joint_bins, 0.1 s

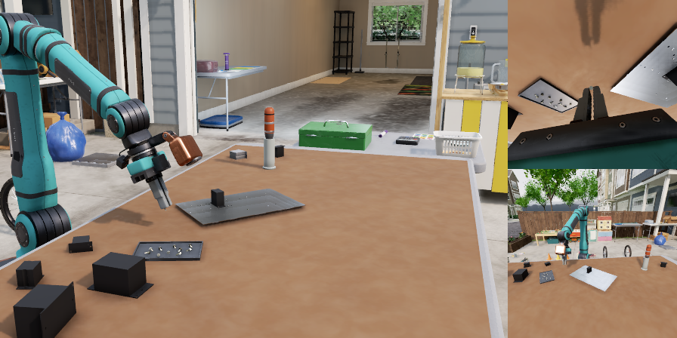R joints 25 -9 125 12 42 -27, 577 -209 69, 40 -4 -91, 9 100 0, 6. Camera 1116 -1372 475, -25 94 -25, 97 26 0

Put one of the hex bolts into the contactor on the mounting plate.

127 128 128 128 135 116 0
